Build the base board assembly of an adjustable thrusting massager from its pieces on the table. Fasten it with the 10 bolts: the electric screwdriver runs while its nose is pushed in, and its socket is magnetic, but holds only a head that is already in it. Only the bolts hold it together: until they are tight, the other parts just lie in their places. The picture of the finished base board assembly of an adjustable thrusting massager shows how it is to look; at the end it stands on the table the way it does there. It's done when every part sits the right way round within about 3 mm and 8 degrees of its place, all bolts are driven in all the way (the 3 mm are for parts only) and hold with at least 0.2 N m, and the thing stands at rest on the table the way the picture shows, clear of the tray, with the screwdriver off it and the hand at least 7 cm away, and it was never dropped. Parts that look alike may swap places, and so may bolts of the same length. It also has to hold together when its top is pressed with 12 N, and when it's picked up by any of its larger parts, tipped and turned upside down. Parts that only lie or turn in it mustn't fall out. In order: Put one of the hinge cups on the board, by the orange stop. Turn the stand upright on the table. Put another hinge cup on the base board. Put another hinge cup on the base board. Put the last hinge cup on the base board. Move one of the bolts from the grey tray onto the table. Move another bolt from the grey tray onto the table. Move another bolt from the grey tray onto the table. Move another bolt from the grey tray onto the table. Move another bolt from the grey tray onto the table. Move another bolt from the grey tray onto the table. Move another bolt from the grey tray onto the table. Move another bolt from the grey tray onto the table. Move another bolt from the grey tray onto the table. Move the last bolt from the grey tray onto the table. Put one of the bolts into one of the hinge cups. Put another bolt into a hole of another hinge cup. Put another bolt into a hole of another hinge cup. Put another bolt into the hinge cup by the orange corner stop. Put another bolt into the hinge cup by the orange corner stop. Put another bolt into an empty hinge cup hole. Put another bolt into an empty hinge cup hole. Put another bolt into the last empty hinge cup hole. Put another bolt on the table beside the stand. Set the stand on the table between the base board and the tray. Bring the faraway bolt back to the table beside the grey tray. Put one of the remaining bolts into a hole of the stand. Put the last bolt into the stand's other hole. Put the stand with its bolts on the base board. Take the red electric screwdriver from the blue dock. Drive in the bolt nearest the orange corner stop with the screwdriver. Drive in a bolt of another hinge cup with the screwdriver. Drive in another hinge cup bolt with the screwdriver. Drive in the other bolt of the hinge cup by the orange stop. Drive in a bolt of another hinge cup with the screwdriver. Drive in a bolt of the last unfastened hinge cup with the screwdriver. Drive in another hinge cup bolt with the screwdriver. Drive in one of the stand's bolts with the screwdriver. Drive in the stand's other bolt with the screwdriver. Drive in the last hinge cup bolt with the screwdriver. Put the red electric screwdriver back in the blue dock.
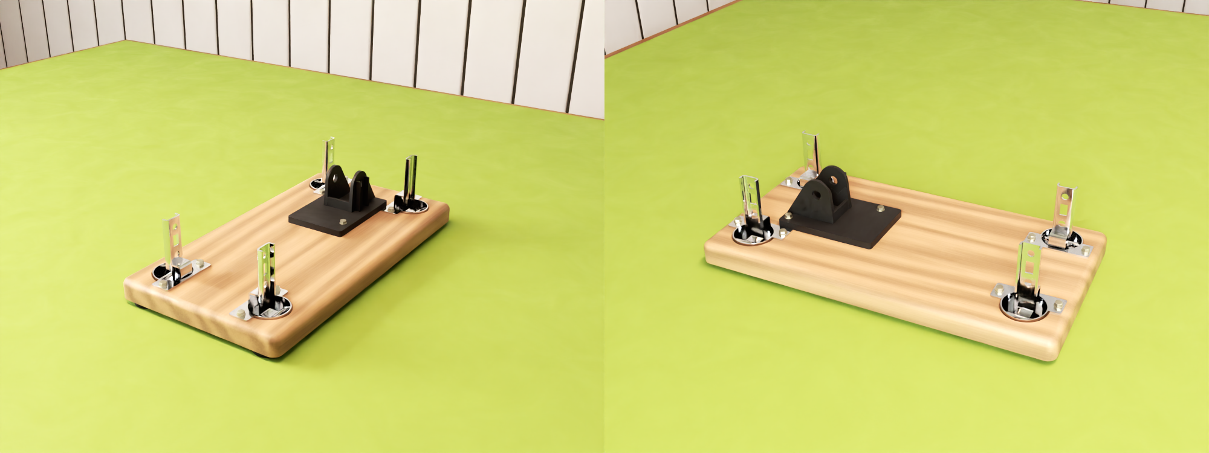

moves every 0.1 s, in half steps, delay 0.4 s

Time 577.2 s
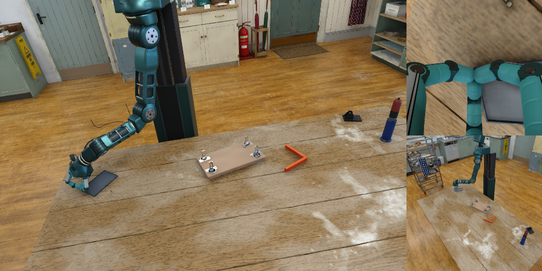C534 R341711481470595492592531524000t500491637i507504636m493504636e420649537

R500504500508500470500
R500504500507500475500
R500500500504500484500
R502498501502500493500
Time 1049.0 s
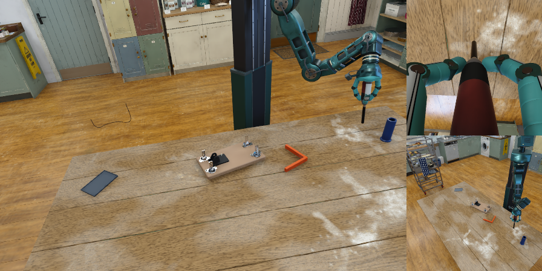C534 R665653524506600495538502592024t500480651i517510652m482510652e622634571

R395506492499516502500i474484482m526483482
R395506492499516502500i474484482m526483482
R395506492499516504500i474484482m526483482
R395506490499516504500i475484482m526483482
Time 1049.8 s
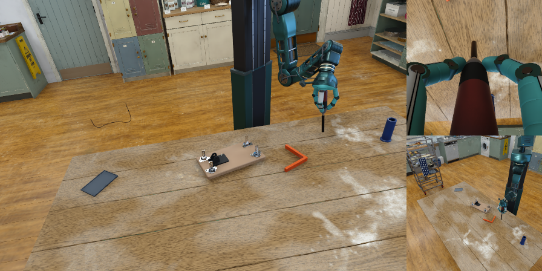C534 R619657520504600493559504581024t500480651i517510652m482510652e598642580

R393510493503514503500i475484482m526483482
R395508490503514503500i475484482m526483482
R394508488503516503500i475484482m526483482
R397506490504516501500i475484482m526483482
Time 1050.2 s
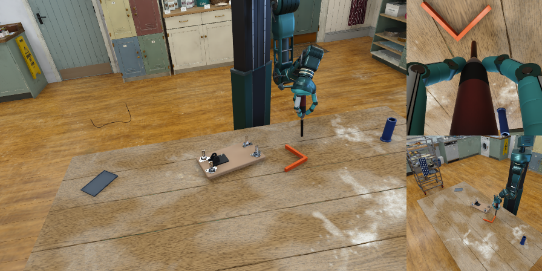C534 R596659518501600493568504573024t500480651i517510652m482510652e593642585

R403506492504514501500i475484482m525483482
R419504493504512501500i475484482m525483482
R444504494504508501500i475484483m525483483
R470508497502504501500i475484483m525483483
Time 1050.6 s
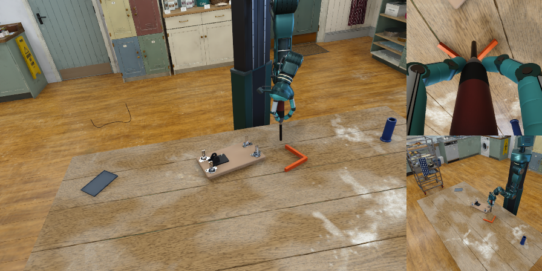C534 R572661517500600496576503565024t500480651i517510652m482510652e591642584

R489516499i475484483m525483483
R498524501i475484483m525482483
R501528502i475484483m525482483
R501526502500500500500i475484483m525482483
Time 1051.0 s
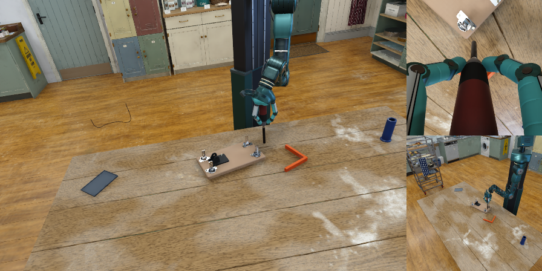C534 R555663516500600500582500558024t500480651i517510652m482510652e587642578

R500518500i475484483m525482483
R500510500i475484483m525482483
Ri475484483m525482483
Ri475484483m525482483
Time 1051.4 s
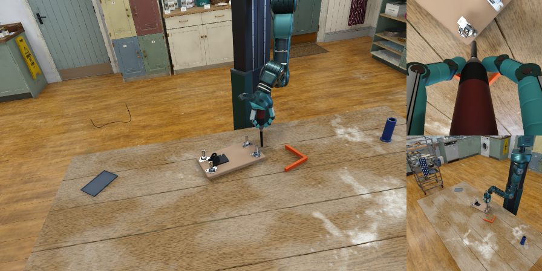C534 R553668516500600500582500557024t500480651i517510652m482510652e588642580

R500498500i475484483m525482483
Ri475484483m525482483
Ri475484483m525482483
Ri475484483m525482483
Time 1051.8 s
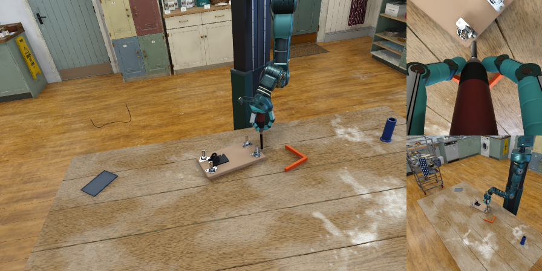C534 R553671516500600500582500557024t500480651i517510652m482510652e588642582

Ri475484483m525482483
Ri475484483m525482483
Ri475484483m525482483
Ri475484483m525482483
Ri475484483m525482483
Ri475484483m525482483
Ri475484483m525482483
Ri475484483m525482483
Ri475484483m525482483
Ri475484483m525482483
Ri475484483m525482483
Ri475483483m525481483
Ri475483483m525481483
Ri475483483m525481483
Rt500522488i475483482m525481482
Ri475483482m524481482
Ri475483482m524481482
Ri475483482m524481482
Ri475483482m524481482
Ri475483482m524481482
Ri475483482m524481482
Ri475483482m524481482
Ri475483482m524481482
Ri475483482m524481482
Rt500521489m527484482
R493504504
R483514512
R485516511
R495510506
R500506500
R502504499
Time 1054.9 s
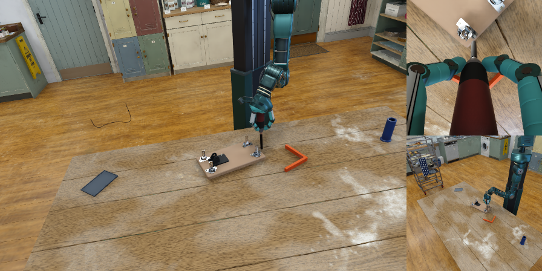C534 R553671516500600500582500557024t500480651i517510652m482510652e588642582

R502504499
R500504500
R500504500
R500504500
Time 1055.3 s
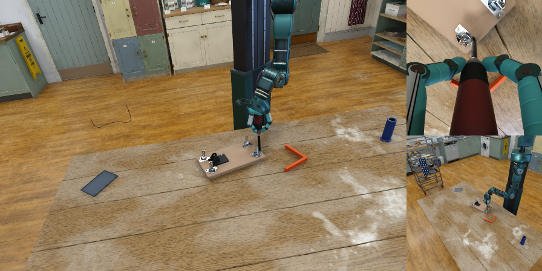C534 R551674517500600500582500557024t500480651i517510652m482510652e589642584

hold
hold
hold
hold
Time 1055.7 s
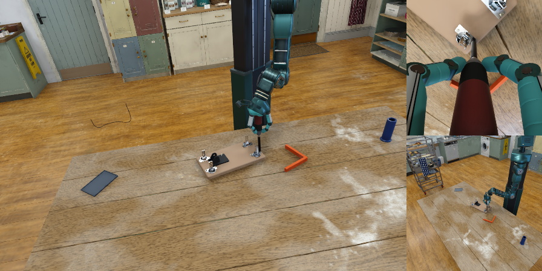C534 R551676517500600500582500557024t500480651i517510652m482510652e589642584

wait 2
R500504500
R500508500
R500510500
hold
R502508499
R502510499
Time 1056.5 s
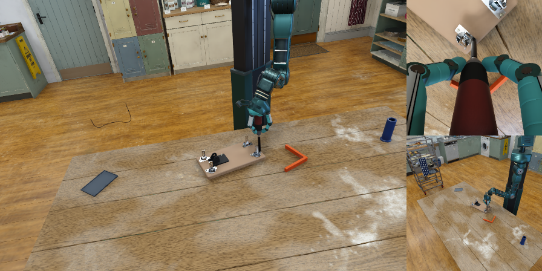C534 R551676517500600500582500557024t500480651i517510652m482510652e589642584

R500512500
hold
hold
R500510500
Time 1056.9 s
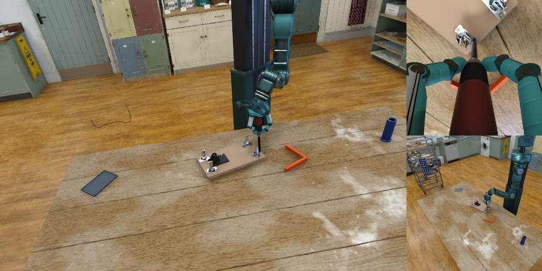C534 R551676517500600500582500557024t500480651i517510652m482510652e589642584

R500512500
hold
hold
hold
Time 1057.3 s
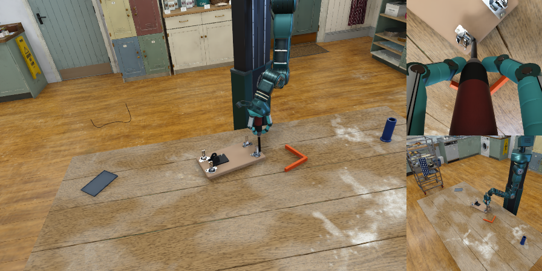C534 R551677517500600500582500557024t500480651i517510652m482510652e589642584

R500512500
hold
hold
hold
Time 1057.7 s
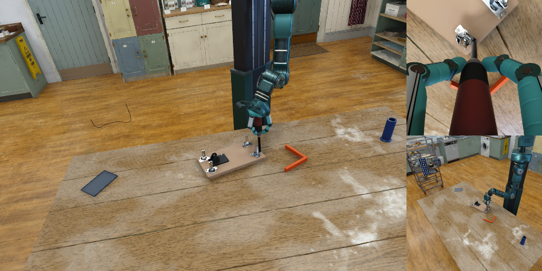C534 R551677517500600500582500557024t500480651i517510652m482510652e589642584

hold
R501512502
hold
hold
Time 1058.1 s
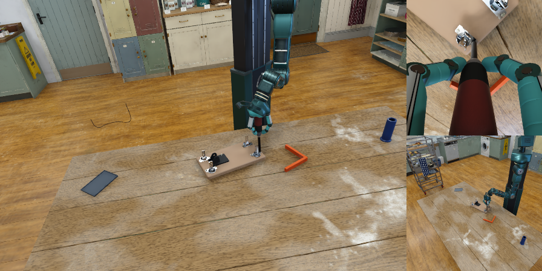C534 R551677517500600500582500557024t500480651i517510652m482510652e589642584

hold
R500512500
hold
hold
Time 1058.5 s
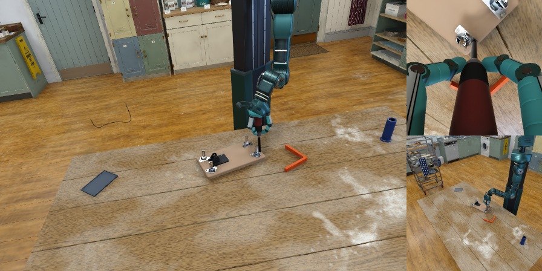C534 R551677517500600500582500557024t500480651i517510652m482510652e589642584

hold
R500512500
hold
hold
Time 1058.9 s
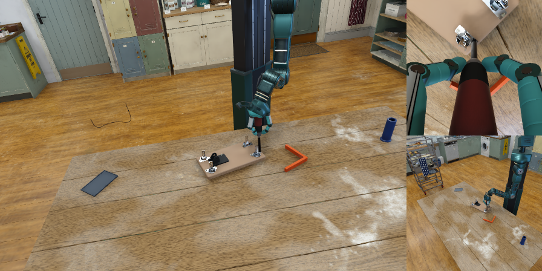C534 R551677517500600500582500557024t500480651i517510652m482510652e589642584

hold
R500512500
hold
R501512502
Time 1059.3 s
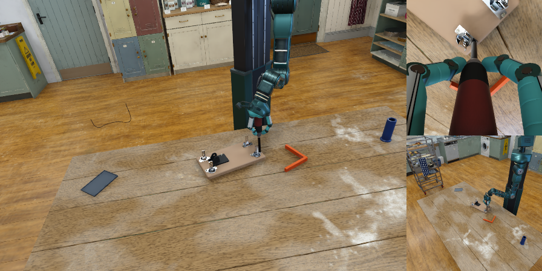C534 R551678517500600500582500557024t500480651i517510652m482510652e589642584

hold
hold
R500512500
hold
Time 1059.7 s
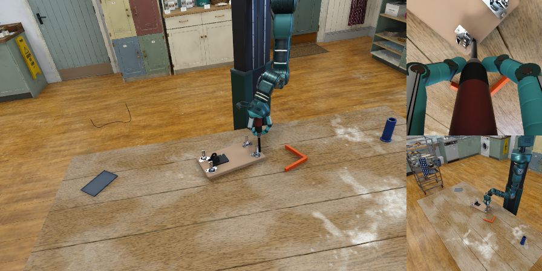C534 R551678517500600500582500557024t500480651i517510652m482510652e589642584

hold
hold
hold
hold
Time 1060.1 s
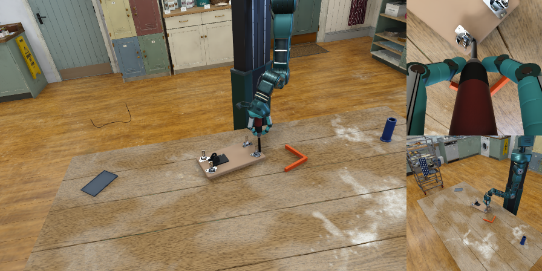C534 R551678517500600500582500558024t500480651i517510652m482510652e589642584

hold
R501508502
R500502500
R500498500
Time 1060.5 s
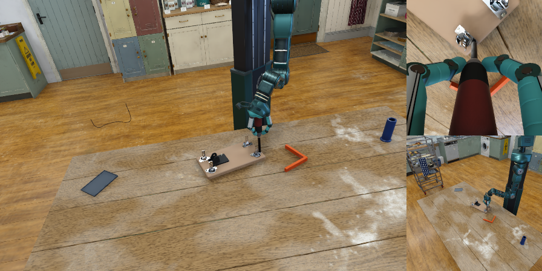C534 R551678517500600500582500557024t500480651i517510652m482510652e589642584

R500498500
R500498500
R501496502
R500494500
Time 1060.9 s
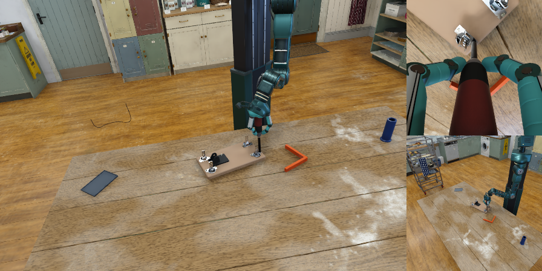C534 R551677517500600500582500557024t500480651i517510652m482510652e589642584

R500490500
R500486500
R500486500
R500490500
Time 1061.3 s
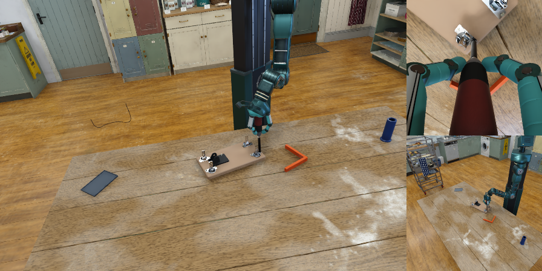C534 R551677517500600500582500557024t500479652i517510652m482510652e589642584

hold
hold
hold
hold
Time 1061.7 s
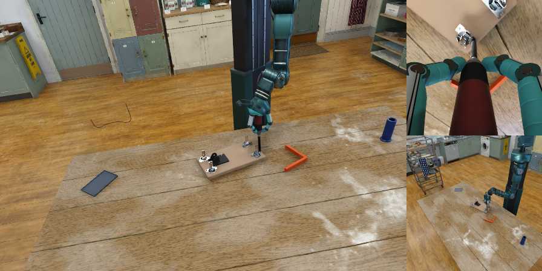C534 R551675517500600500582500557024t500479652i517510652m482510652e589642584

hold
hold
hold
hold
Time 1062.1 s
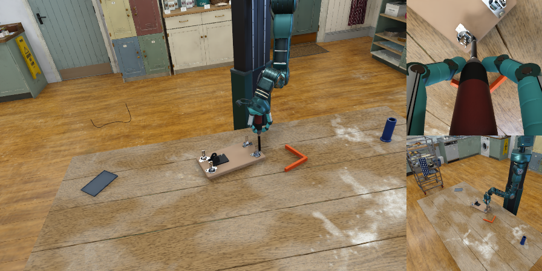C534 R551674517500600500582500557024t500479652i517510652m482510652e589642583

hold
hold
hold
hold
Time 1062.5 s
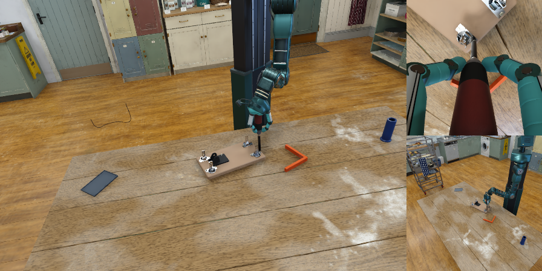C534 R551674517500600500582500557024t500479652i517510652m482510652e589642583

hold
R500494500
R501484502
R502470501
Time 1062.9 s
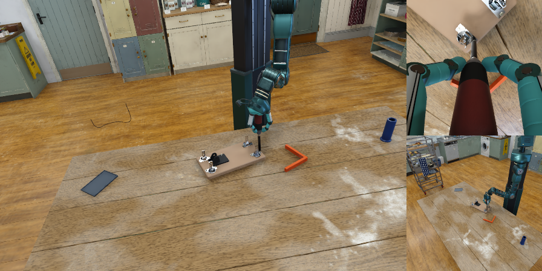C534 R551674517500600500582500557024t500479652i517510652m482510652e589642583

R502458499
R501452502500502500500
R499454504
R496464514502508499500
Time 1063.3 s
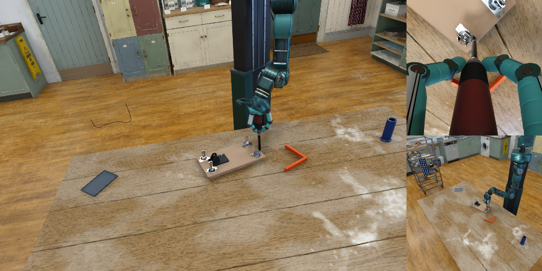C534 R551673517500600500582500557024t500479652i517510652m482510652e588642583

R492474528502518501500
R488484537502524501500
R486496542502524501500
R485502540503524503500
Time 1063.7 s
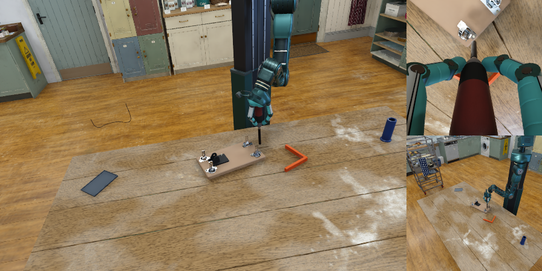C534 R551664517500600500583500556024t500479652i517510652m482510652e587642579

R487504540503524503500
R490508535501522502500
R493514531501518502500
R494516523502512501500
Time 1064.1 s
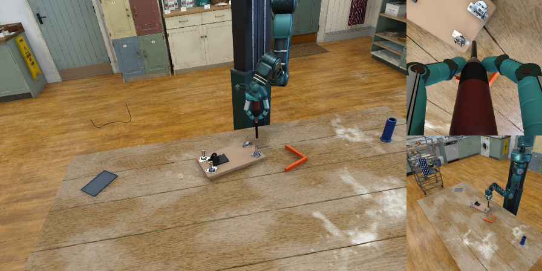C534 R549660525499600501590500543024t500479652i517510652m482510652e587642580

R495520512502506501500
R497526505
R501530502
R502526499
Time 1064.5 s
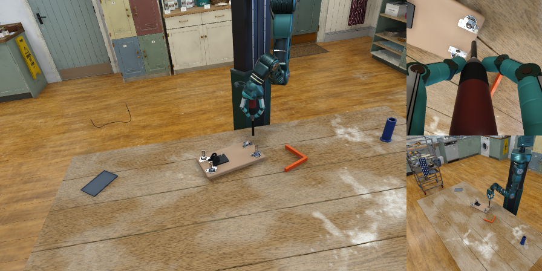C534 R546663532498600502596501527024t500479652i517510652m482510652e589642585

R502516499
R500506500
R500502500
hold
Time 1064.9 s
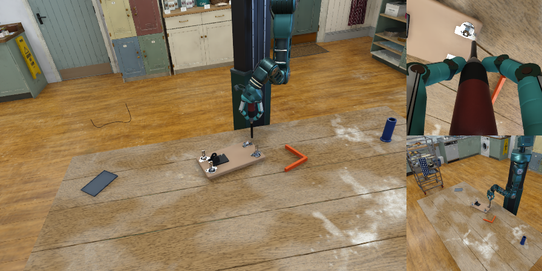C534 R546668534498600504597502525024t500479652i517510652m482510652e590642588

hold
hold
hold
hold
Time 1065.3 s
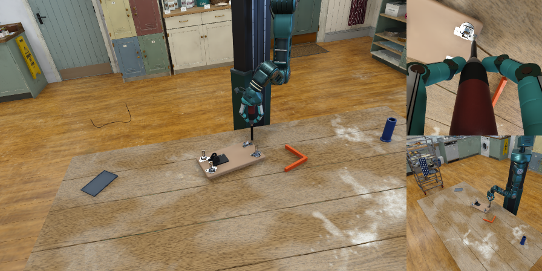C534 R546671534497600503597502525024t500479652i517510652m482510652e591642590

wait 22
R495508506
R493516511
R495514510
R499508502
R502506499
R502504499
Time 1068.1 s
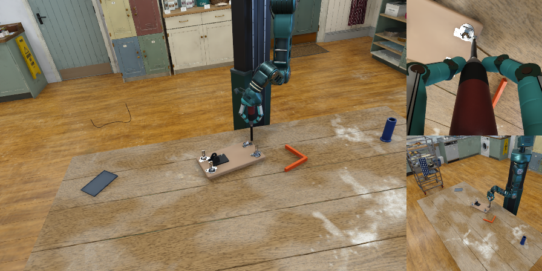C534 R545672535497600504597502525024t500479652i517510652m482510652e591642590

R502502499
R500502500
R500502500
hold
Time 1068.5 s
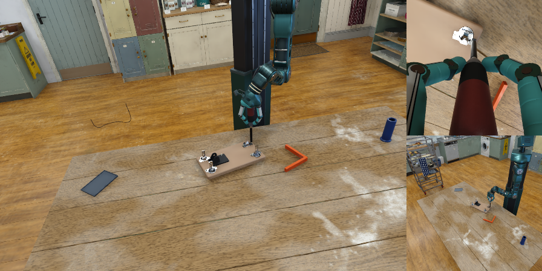C534 R545675535497600503597502525024t500479652i517510652m482510652e592642592

R501500496
hold
R501500496
hold
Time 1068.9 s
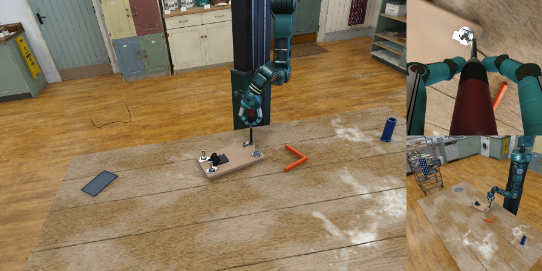C534 R545675535497600503597502525024t500479652i517510652m482510652e592642592

R500500500
R501500502
R501500502
hold
